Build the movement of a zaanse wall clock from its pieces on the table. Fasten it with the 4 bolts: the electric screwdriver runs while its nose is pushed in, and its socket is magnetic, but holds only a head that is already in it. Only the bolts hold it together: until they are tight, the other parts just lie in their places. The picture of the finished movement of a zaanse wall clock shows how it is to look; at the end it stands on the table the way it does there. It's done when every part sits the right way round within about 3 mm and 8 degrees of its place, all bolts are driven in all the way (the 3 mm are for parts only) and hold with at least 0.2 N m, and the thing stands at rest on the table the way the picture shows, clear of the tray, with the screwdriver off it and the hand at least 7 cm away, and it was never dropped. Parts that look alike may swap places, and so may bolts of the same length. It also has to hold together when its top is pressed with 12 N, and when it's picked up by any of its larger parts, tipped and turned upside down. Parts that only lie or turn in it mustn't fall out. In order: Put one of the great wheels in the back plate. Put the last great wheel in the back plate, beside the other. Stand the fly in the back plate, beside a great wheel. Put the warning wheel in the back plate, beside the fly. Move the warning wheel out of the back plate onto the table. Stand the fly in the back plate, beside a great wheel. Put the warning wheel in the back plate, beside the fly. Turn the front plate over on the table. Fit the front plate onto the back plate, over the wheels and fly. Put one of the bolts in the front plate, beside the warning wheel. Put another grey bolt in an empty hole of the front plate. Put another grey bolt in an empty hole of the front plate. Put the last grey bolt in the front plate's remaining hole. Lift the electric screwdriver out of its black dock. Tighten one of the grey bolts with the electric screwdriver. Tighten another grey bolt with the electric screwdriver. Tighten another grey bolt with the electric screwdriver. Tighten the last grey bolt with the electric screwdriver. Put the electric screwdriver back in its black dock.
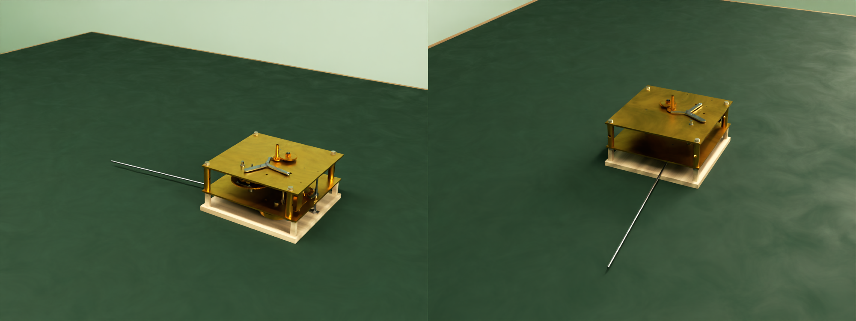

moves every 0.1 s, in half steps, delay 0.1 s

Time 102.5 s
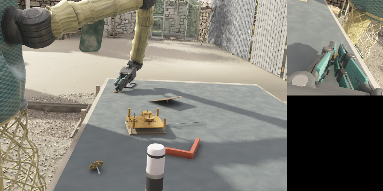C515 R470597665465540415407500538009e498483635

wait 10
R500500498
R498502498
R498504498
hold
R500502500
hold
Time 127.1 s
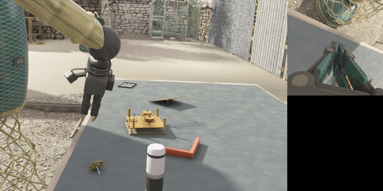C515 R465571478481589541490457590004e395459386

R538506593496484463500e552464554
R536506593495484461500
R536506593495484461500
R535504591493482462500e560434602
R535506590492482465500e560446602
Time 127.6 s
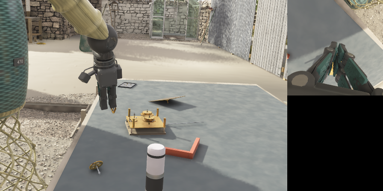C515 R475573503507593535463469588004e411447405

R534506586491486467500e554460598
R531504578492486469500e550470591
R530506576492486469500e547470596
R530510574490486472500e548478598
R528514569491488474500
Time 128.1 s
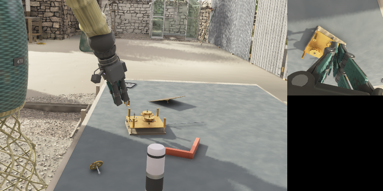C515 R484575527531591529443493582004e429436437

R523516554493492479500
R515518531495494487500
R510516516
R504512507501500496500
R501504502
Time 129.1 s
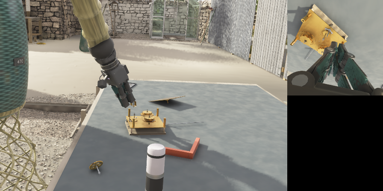C515 R488580535540588527439503579004e437443440

hold
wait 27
R497502499
R492504496
R487510494
R485516493
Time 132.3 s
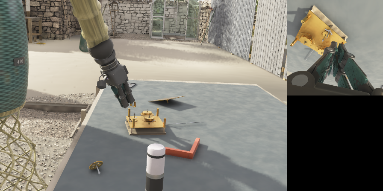C515 R487580535540588527439503579004e437444439

R485522493
R485524494
R490524495
R496522499
R498518501
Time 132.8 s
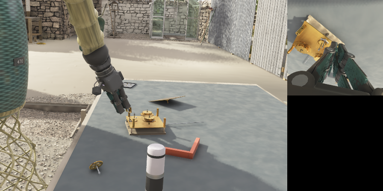C515 R484586533540588527439503579004e440451435

R500512500
R500506500
hold
hold
hold
hold
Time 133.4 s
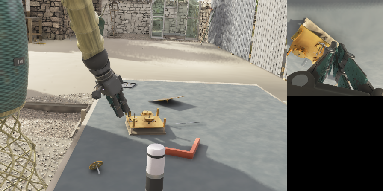C515 R484589533540588527439503579004e441454434

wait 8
R500502500
hold
R501502502
R501502502
R498502501
R498502501
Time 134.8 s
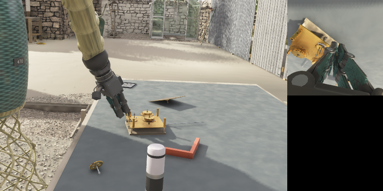C515 R484589533540588527439503579004e442455434

R500502500
R500504500
hold
R500502500
R500500500
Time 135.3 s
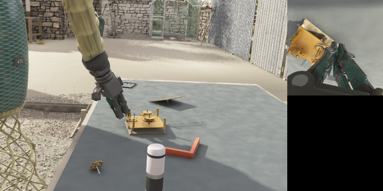C515 R484590533540588527439503579004e442455433

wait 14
R501502502
hold
hold
R500502500
hold
hold
hold
hold
hold
hold
hold
hold
hold
R503500501
R506498504498502501500
hold
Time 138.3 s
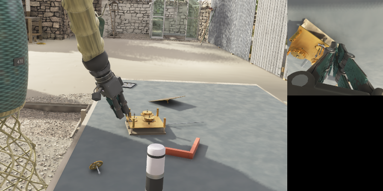C515 R484590533540588527439503579004e442456433

hold
hold
hold
hold
hold
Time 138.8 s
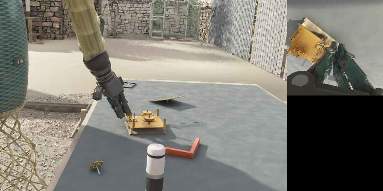C515 R484590533540588526440503580004e443455435

hold
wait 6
R502502499503500501500
hold
hold
R501500502
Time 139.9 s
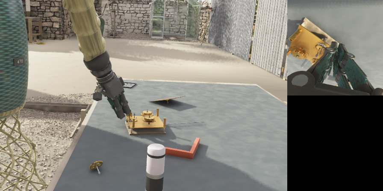C515 R485590533539588527440502580004e443456434

hold
hold
hold
hold
R500500500
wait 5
R500502500
hold
hold
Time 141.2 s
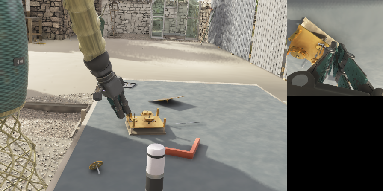C515 R485590533539588527440502580004e443456434

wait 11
R500502500
R500502500500498500500
R502502499500494500500
R501504497500488500500
R503504497500486500500
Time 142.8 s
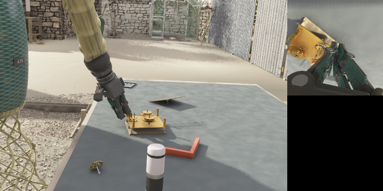C515 R485591533538588529437502578004e443456434

R503504497500486500500
R503504497500486500500
R504502499500488500500
R502502499498492501500
hold
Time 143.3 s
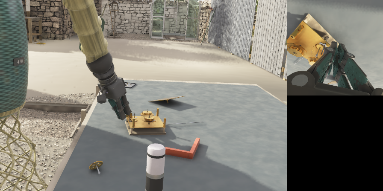C515 R485591532535587534427502569004e441452435

hold
hold
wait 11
R499502503498502501500
hold
hold
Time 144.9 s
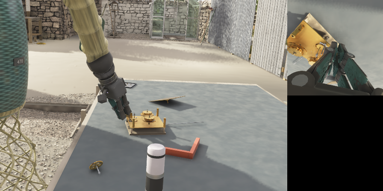C515 R485591533535588533428503569004e441452435

hold
hold
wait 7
R501502502498500501503
R501500502
R500498500
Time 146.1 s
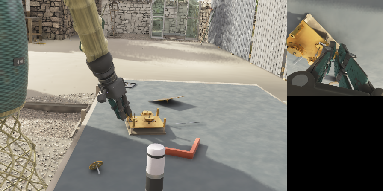C515 R485591533535588533428503569008e441452436

hold
hold
hold
hold
hold
hold
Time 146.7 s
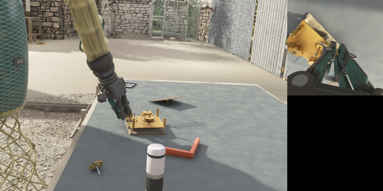C515 R485591533535588532428503569008e441451437

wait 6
R500498500
R500496500500500500504
R500492500
R498488501500500500512
R498480501
R501472502500500500514
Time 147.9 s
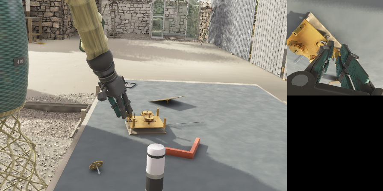C515 R485589533535588532428503569026e440449437

R504470505497502503500
R508474510493502511500
R511480515490502514515e480412634
R511490515487504513500e488446608
R512498511489504512500
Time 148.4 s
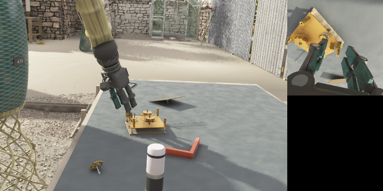C515 R486582535530591528428502570056e435432456

R510500509492504513500
R508500512492504513500e521526482
R511500513490504514513
R519506523480506522500
R528512533470510536507
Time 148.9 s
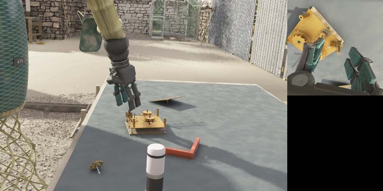C515 R489582538519596518431500573069e439435459

R529512536469512538500
R525510536471510533500
R517506526479506524504
R511504515486504515500
R506502506492504507500
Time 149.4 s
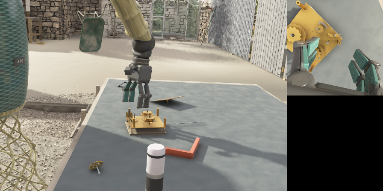C515 R496584546489599493438499578081e453450472

hold
hold
hold
hold
hold
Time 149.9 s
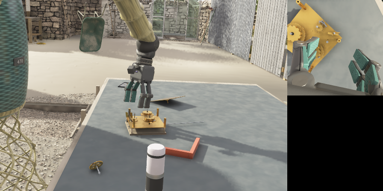C515 R497584547486598489439500579080e454451475

hold
hold
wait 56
R500500500500500500503
R496500499500500500503
R490498497500500500492
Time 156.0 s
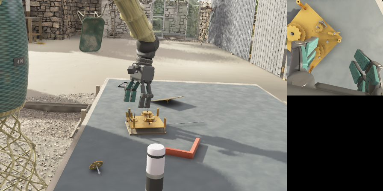C515 R496585547486598490439500579083e454451475

R484498495
R477498493501500497487
R470496491
R464494489501500497495
R463496490503500497500e485484482
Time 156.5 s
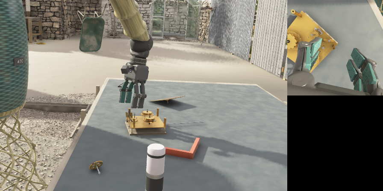C515 R490584545487599490439500579066e452448474

R465498489503500497497
R469498489
R471500491
R479504494502500499500
R486506496
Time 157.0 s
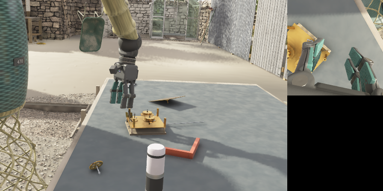C515 R482584542490599492439500579061e448443471

R493504498
R498504501500500500503
R501502502500500500503
R500500500500500500503
R500500500500500500503
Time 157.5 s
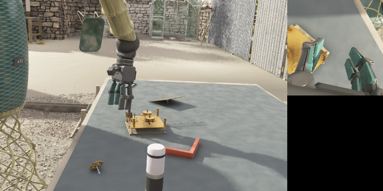C515 R480585542490599493439500579061e447442471

R500500500500500500503
R500500500500500500503
R500500500500500500495
hold
hold
hold
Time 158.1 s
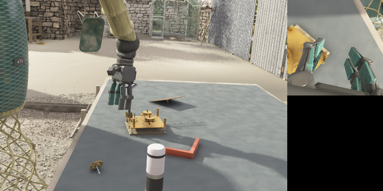C515 R480585542490599493439500579060e447442470

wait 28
R500502500
hold
hold
hold
hold
hold
hold
hold
hold
hold
hold
hold
hold
hold
R500502500
hold
hold
hold
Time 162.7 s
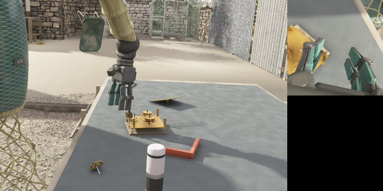C515 R481585542490599493439500579060e448443471

hold
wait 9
R502500499
hold
hold
hold
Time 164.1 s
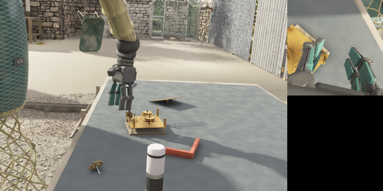C515 R481585542490599493439500579060e448443471

hold
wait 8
R499500498
R499500498501498502500
hold
hold
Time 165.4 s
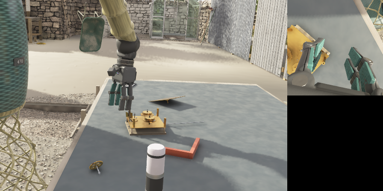C515 R481585541490599493439499579060e448443470

hold
hold
hold
hold
hold
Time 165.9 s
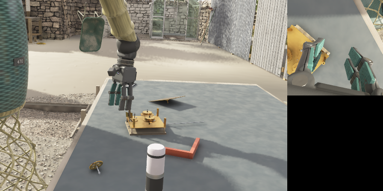C515 R481585541490599493439499579060e448443470

hold
hold
hold
hold
hold
R500498500
R500494500
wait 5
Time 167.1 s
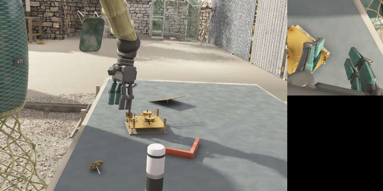C515 R481585541489599493439499579060e447443470

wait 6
R500498500500500500504
hold
R505496502498500501506
R515496506
R522496509498500501507
R534498512499500503500e516522505
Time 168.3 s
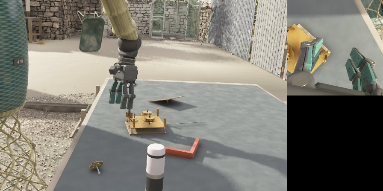C515 R482584542489599492439499579066e448443470

R546500516497500503504
R548502515497500503500
R545502514
R533502510498500501500
R522502507
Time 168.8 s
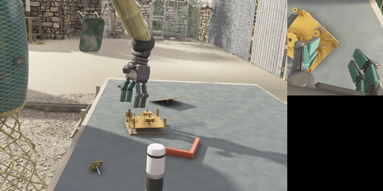C515 R494584546487599490439499579078e452449474

R512500504e507510502
R504500501500500500505
hold
hold
R501498502500500500496
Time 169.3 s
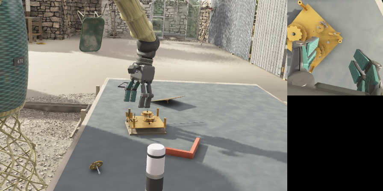C515 R497584546486598490439500579084e454451474

hold
hold
hold
R498500501
hold
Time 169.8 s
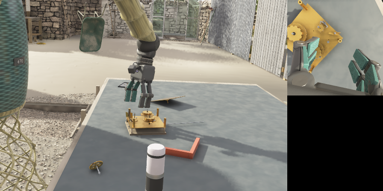C515 R497584547486598490439500579080e454451474

hold
R500500500
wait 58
R500498500
R500492500
R500486500
R500480500
R500480500
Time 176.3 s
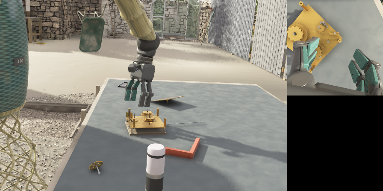C515 R497582547486598490439500579080e453450474

R501482502
R501488502
hold
hold
hold
